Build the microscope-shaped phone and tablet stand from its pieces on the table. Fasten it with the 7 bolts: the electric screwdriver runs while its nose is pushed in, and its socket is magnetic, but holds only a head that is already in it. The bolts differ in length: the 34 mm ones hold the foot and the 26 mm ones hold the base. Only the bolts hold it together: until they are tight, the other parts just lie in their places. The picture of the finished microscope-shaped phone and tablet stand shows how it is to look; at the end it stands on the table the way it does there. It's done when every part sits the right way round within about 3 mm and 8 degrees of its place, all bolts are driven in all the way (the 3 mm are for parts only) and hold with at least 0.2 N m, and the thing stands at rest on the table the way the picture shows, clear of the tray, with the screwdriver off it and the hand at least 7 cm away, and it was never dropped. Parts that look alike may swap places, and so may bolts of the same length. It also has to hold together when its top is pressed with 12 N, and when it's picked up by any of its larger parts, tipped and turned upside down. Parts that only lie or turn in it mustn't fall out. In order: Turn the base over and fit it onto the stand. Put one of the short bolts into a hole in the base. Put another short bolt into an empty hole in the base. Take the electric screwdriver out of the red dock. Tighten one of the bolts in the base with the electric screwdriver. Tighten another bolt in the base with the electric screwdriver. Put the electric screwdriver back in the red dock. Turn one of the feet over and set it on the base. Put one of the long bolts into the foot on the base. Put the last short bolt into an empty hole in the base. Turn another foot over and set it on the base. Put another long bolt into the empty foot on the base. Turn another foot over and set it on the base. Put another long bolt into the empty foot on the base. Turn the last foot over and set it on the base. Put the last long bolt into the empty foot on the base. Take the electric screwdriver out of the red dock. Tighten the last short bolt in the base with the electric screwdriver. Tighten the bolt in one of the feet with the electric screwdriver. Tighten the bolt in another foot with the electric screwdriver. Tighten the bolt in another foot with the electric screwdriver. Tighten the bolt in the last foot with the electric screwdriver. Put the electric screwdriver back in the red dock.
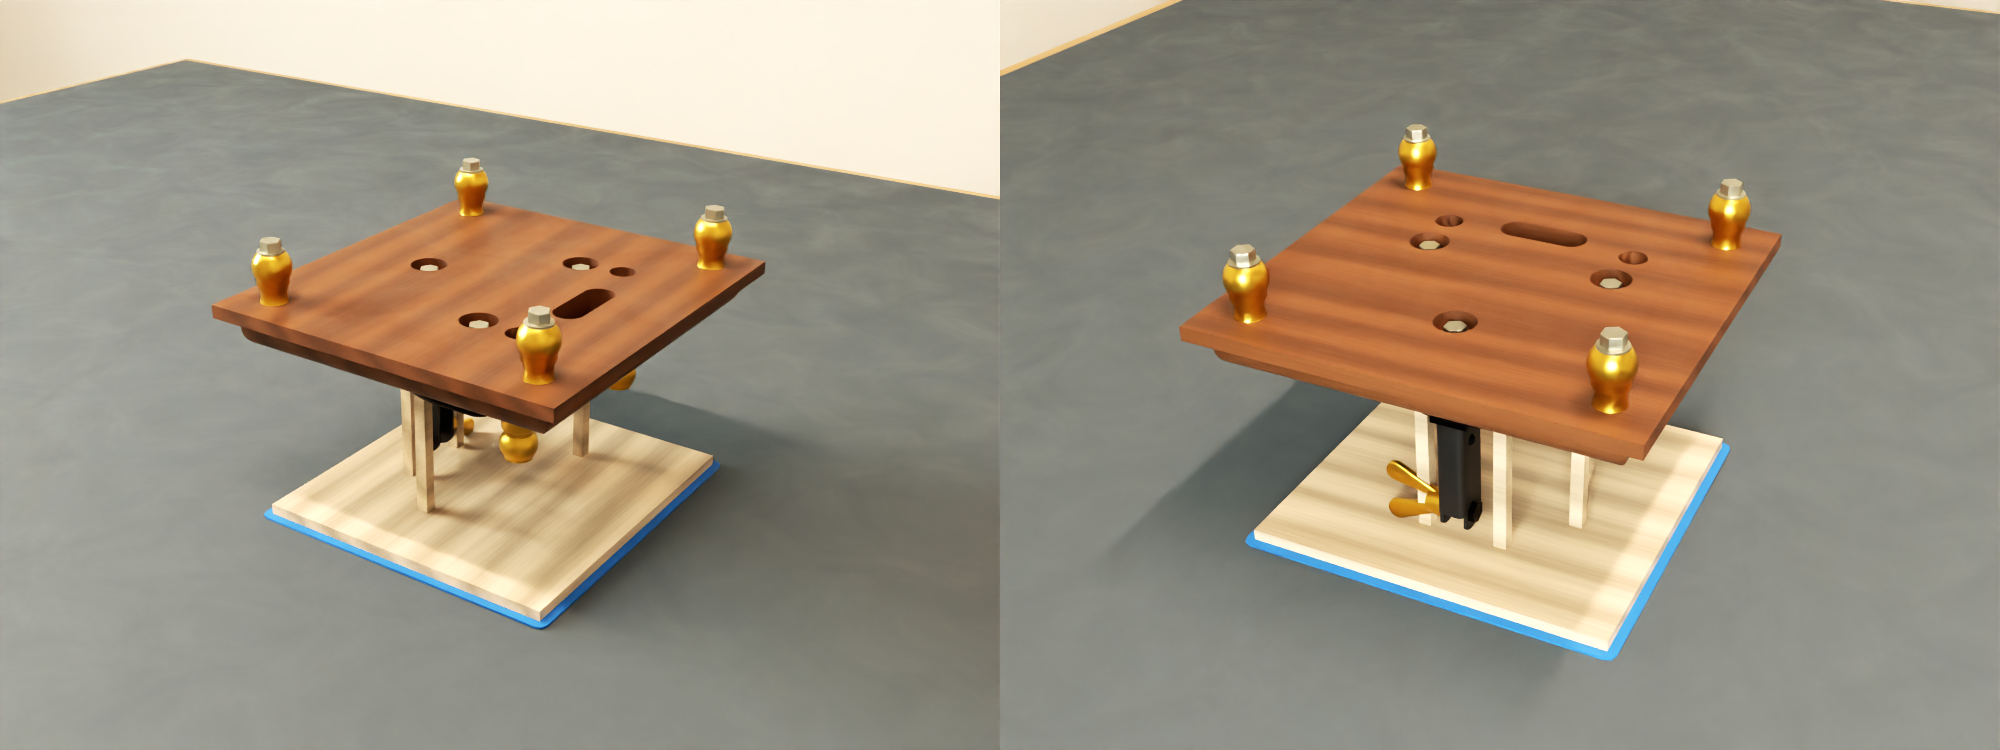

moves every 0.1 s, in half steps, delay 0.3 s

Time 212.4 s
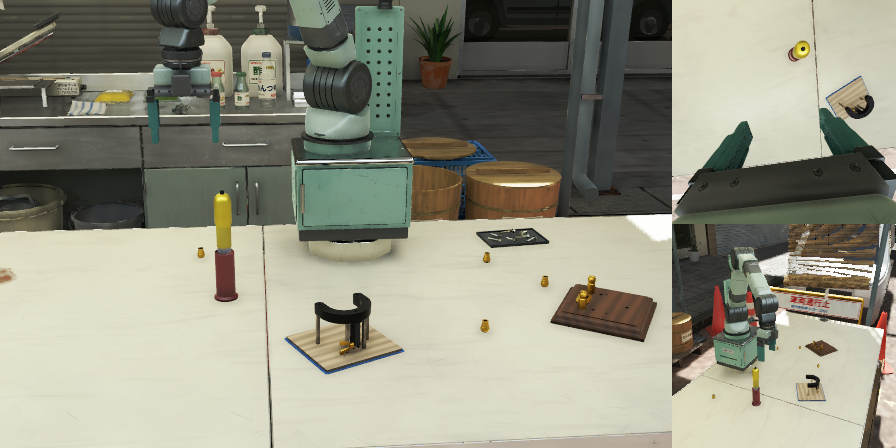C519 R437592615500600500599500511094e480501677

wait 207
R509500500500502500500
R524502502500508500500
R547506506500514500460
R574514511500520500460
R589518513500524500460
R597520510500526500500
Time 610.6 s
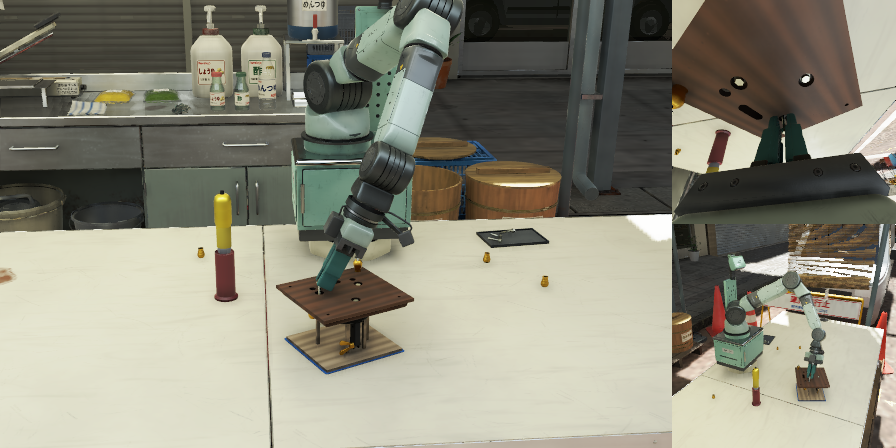C519 R499648587455589495511500401011e545537643

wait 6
R498500499
R498502499
hold
R500504500
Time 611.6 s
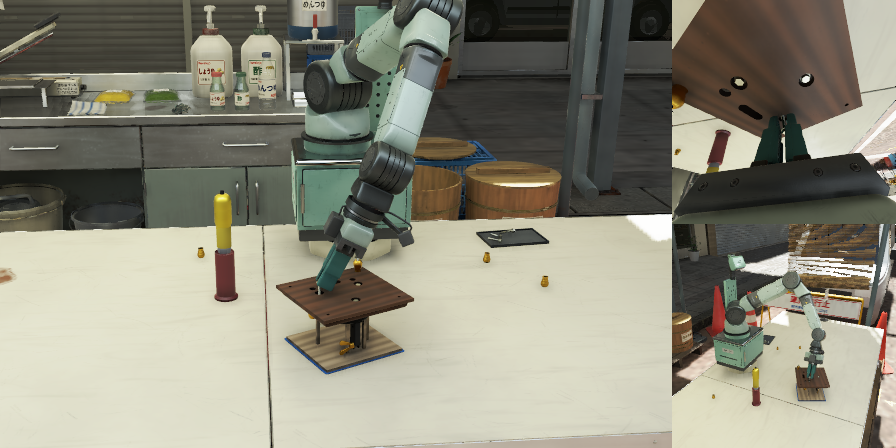C519 R499648587455589494512500401011e545537643

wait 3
R499502502
hold
R502502501
R502504501
R503504499
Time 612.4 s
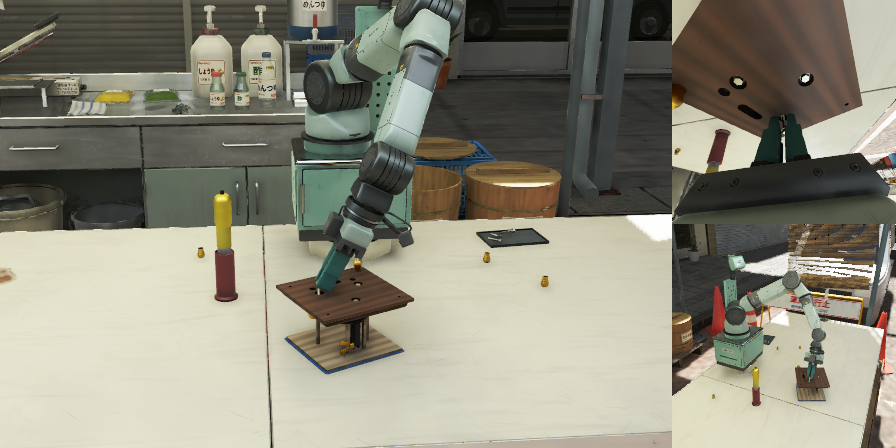C519 R499648587455589494512500401011e545537643

R502504497
R501502498
R499502497
R498502499
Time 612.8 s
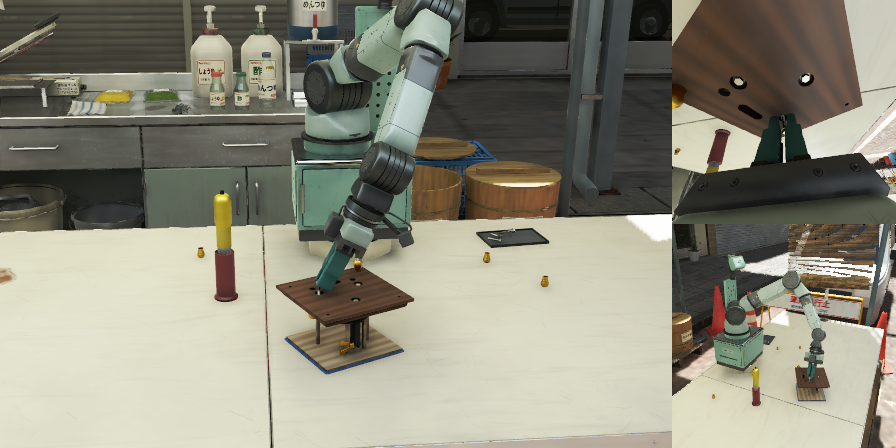C519 R499648587454589494511500401011e545538643

R497502501
R495502504
hold
R495504504
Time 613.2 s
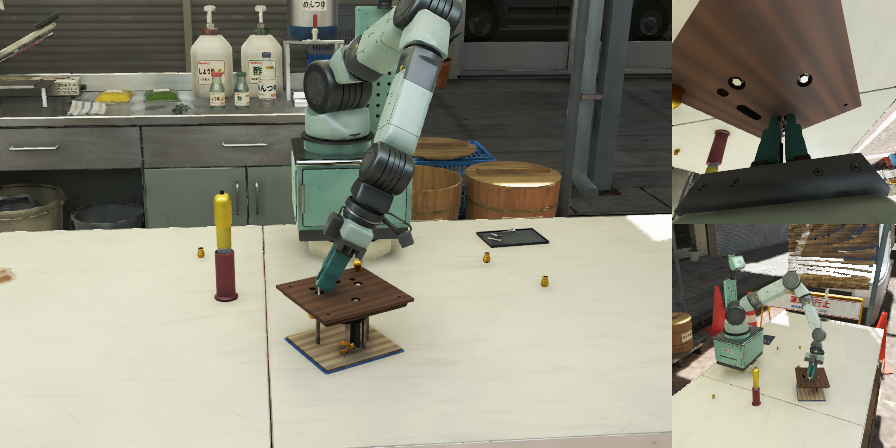C519 R499649586455589495511500401010e545538643

R497504505
R499502506
R500502504
R503502502
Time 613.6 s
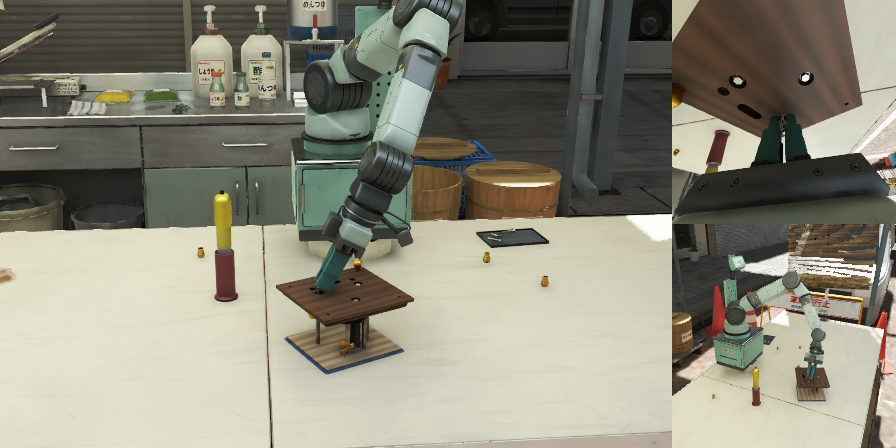C519 R499648587455589494512499401010e545537643

R505504498
hold
R506502497
R507502495
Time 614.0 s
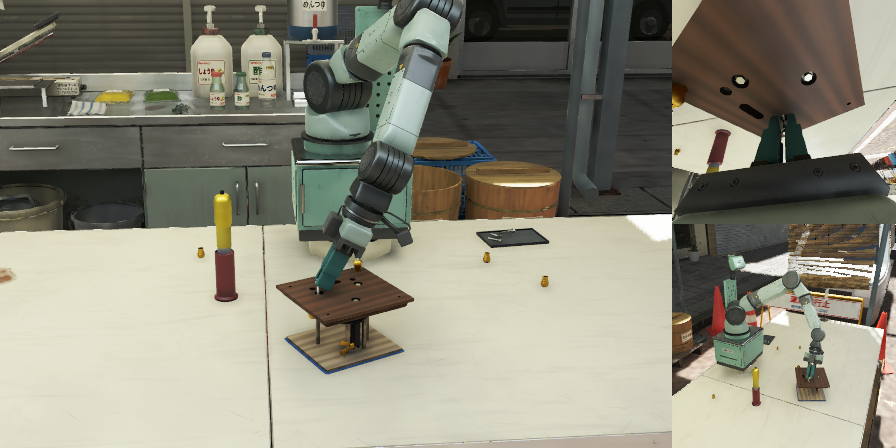C519 R499649588455589494512499401011e545537643

R506502494
R503502495
R499502497
R497502496
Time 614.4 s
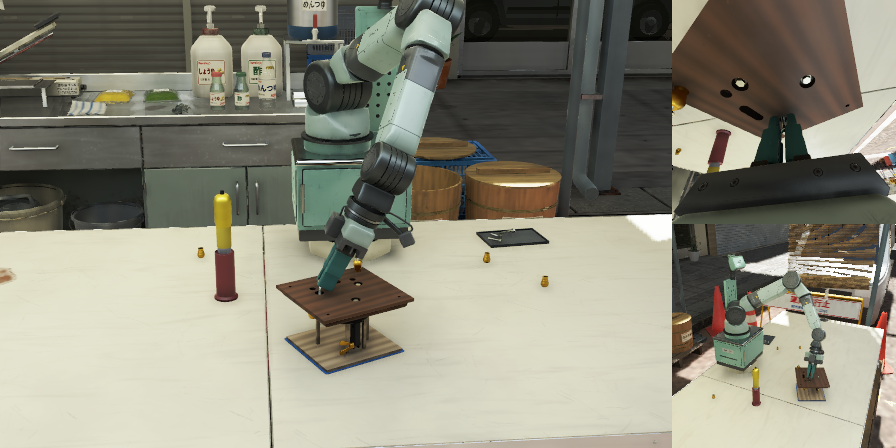C519 R500649587454589495511500401011e546538643

R495502497
R495502497
R494502499
R493502501
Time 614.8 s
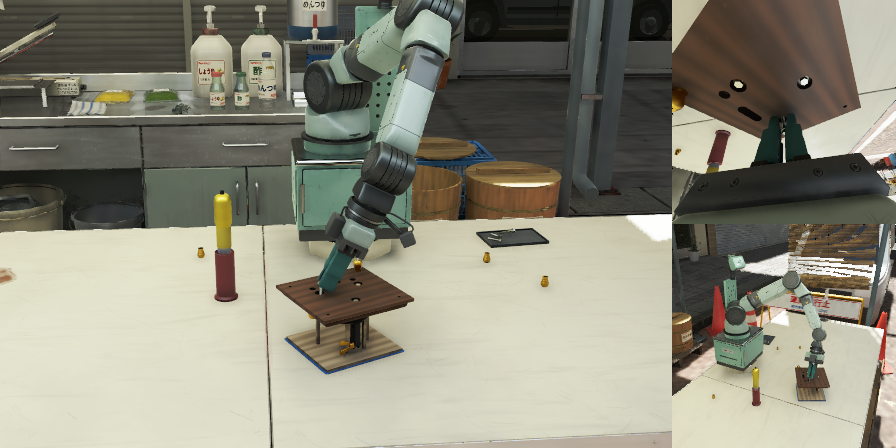C519 R500649586455589495511500401011e545538643

hold
R494502499
R493502501
R490502501
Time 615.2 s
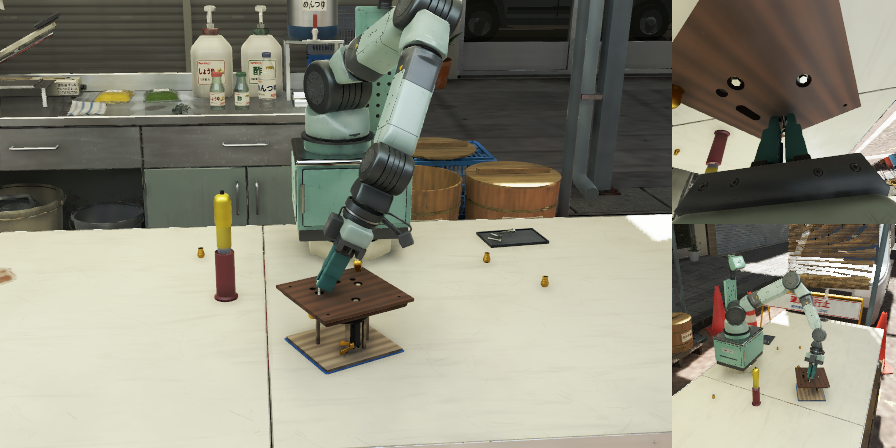C519 R499649586455589495511500401011e545538643

hold
R494502503
R501502503
hold
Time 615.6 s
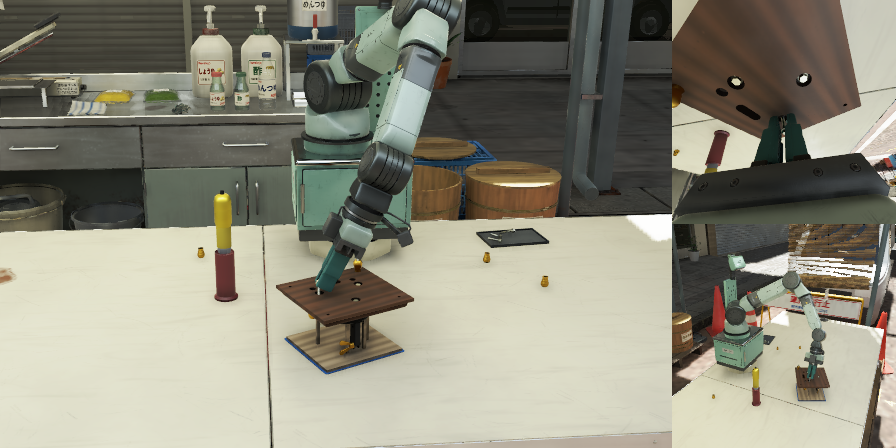C519 R499649586456589494512499401011e544537643

R502502501
hold
R503504499
R508502498
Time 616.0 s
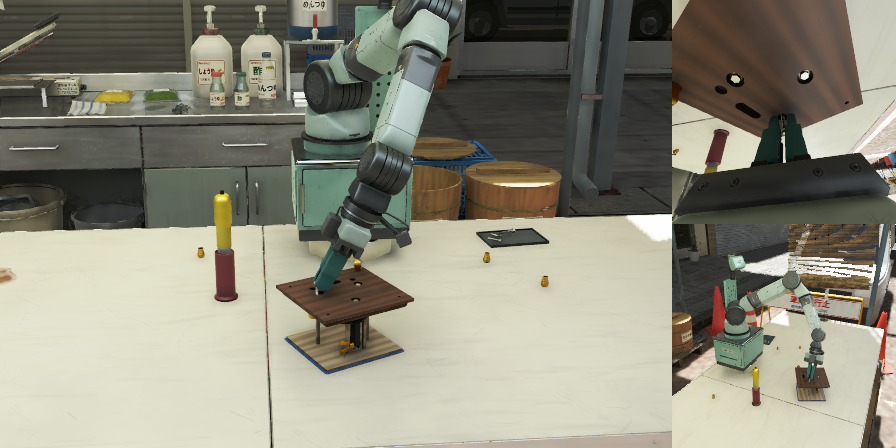C519 R498649587455589494511499401011e545538643

hold
hold
R499502497
R497502498
R495502502
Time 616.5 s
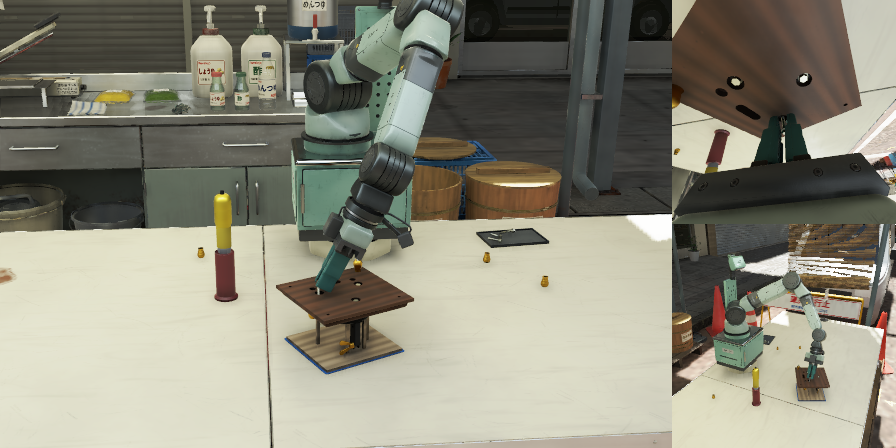C519 R499649586454589495511500401011e545538643

hold
R494502503
R494502503
hold
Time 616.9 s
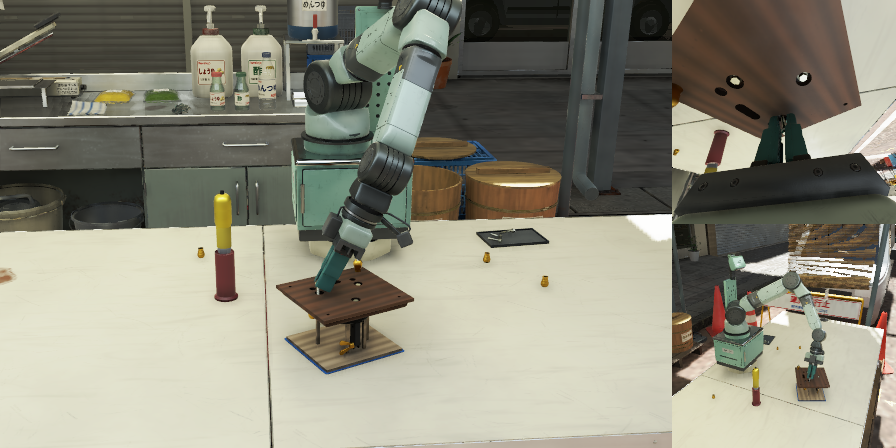C519 R499649586455589494512499401010e545538643

R497502505
hold
R500502504
R503502504
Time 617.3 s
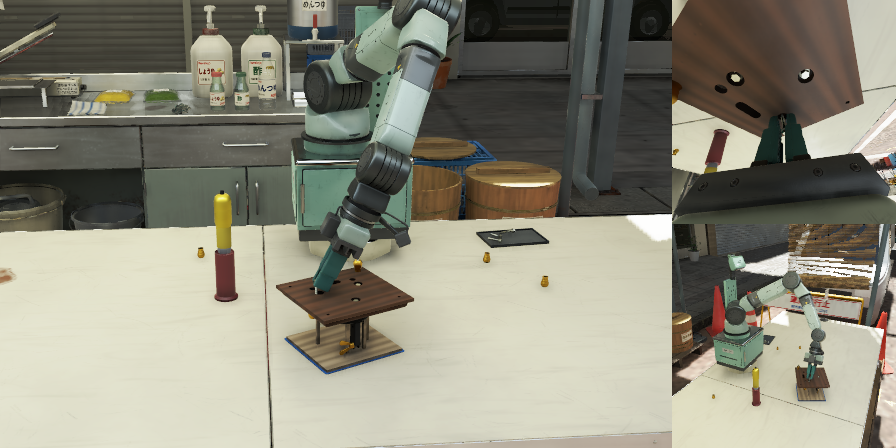C519 R498649587455589494512499401010e544537643

R503502504
R503502504
R503504504
R503504502
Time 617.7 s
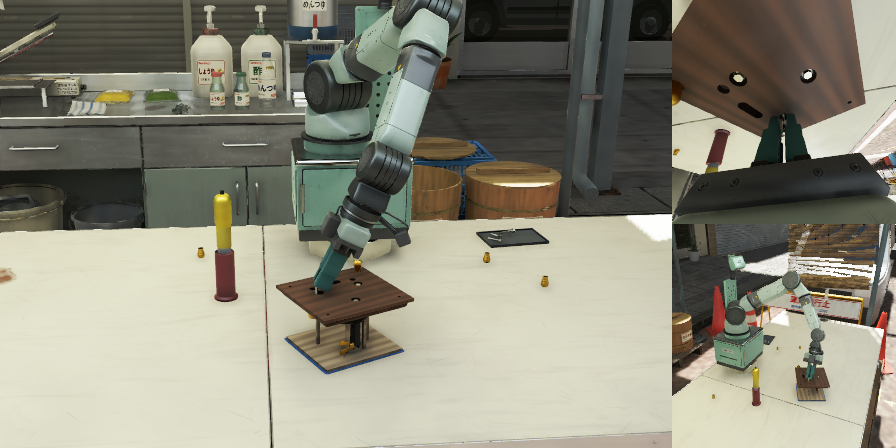C519 R498649587455589494511499401011e545537643

R506502501
hold
R504502500
R505504498
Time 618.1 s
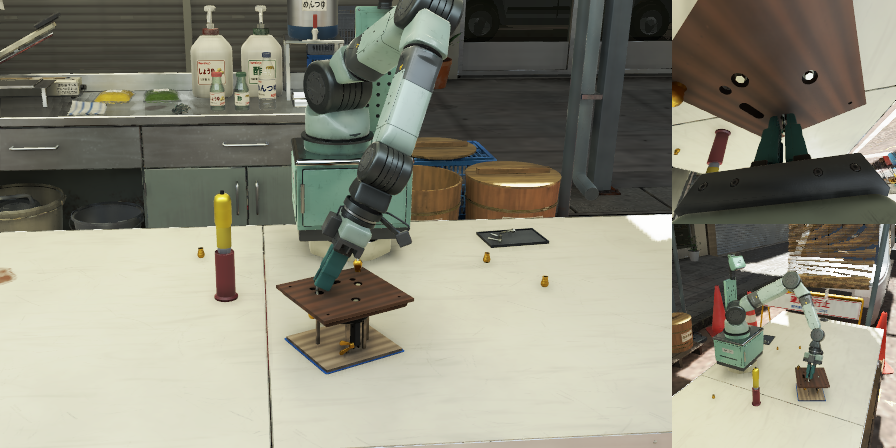C519 R498649588454589494512499401011e545537643

R504502497
R505502496
hold
R502502497
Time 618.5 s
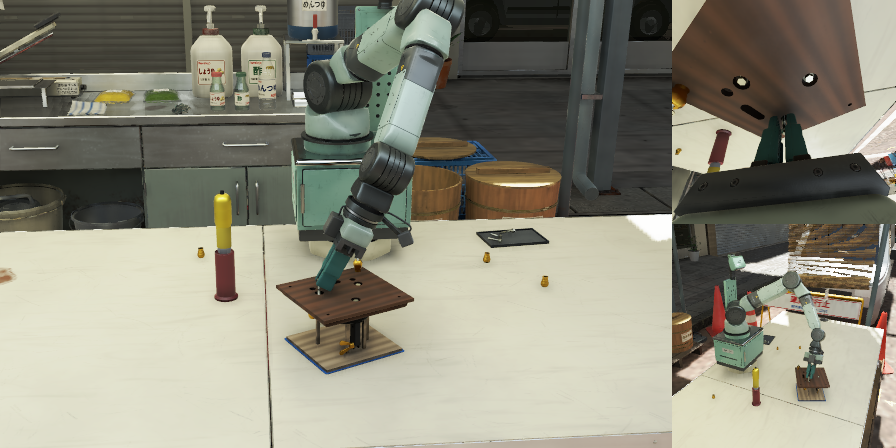C519 R499649588454589495511500401011e546537644

R502502497
R503502495
R500502496
hold
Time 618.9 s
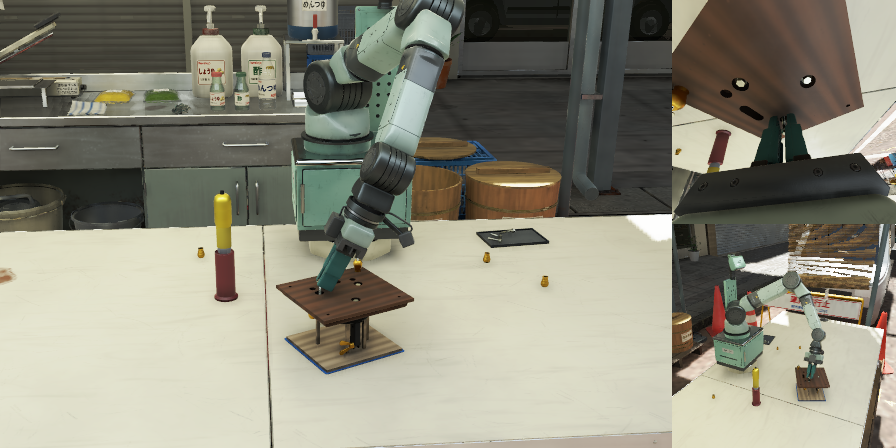C519 R500649587455589495511500401011e546538643

R499502497
R497502498
hold
R497502496
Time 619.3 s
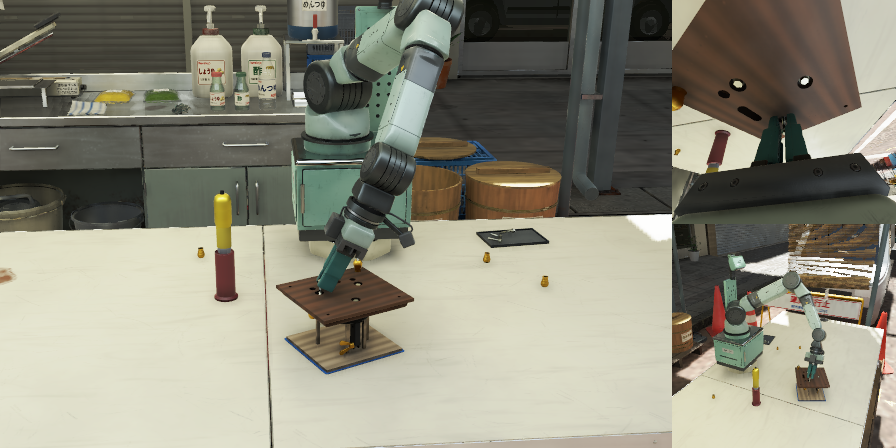C519 R500649587455589495511500401011e546538643

R499502497
R498502499
R500502500
R500502500500502500500
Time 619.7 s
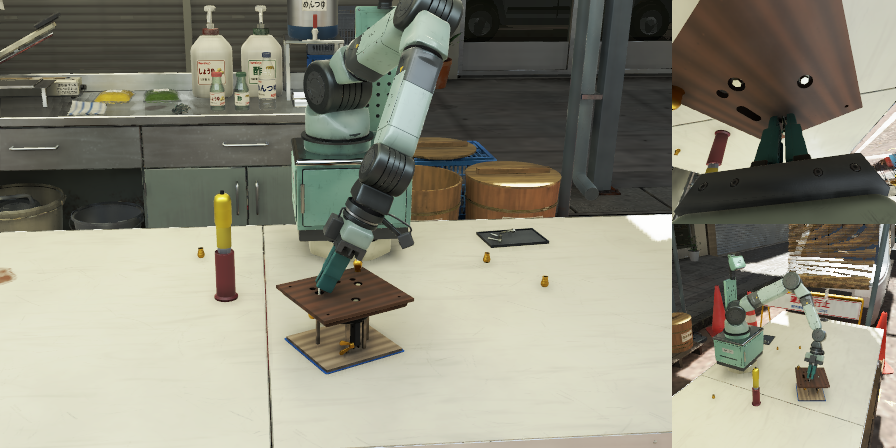C519 R499649586455589495511500401011e545538643

R500502500
R500502500
R500502500
R500504500
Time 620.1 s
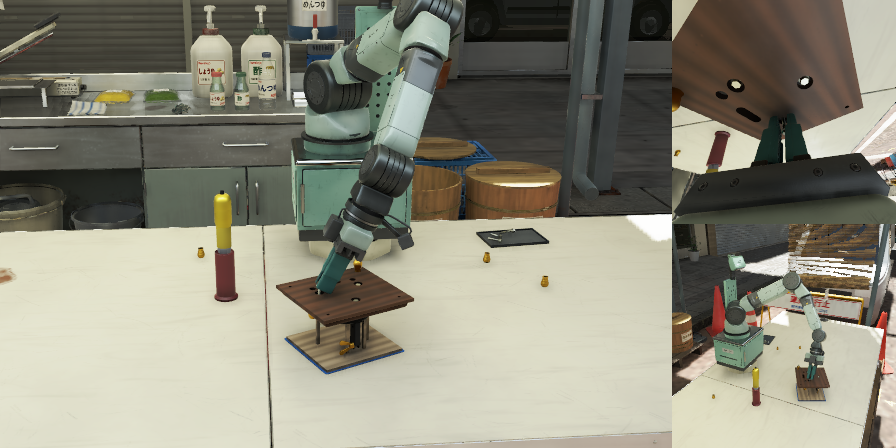C519 R499650587455589495511500401011e545538643

hold
R500504500
hold
R500504500
